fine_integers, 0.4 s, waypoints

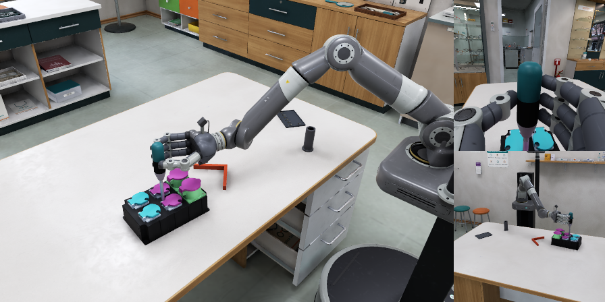R 630 639 242, 31 95 0, 95 -31 -1, 30, tips 0 -28 176, 30 24 178, 0 24 177, -30 24 178. Base. Camera -129 1197 915, 55 -61 -57, -74 -67 1
62979,63949,24248,-14380,-10423,-14291,2956,0,-2847,17551,3034,2438,17772,0,2439,17730,-3034,2431,17767,0,0,0

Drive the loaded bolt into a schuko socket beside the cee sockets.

62974,63979,24726,-14384,-10458,-14297,1462,0,-451,16639,3034,1089,17375,0,1149,17248,-3034,1098,17381,-2,0,0
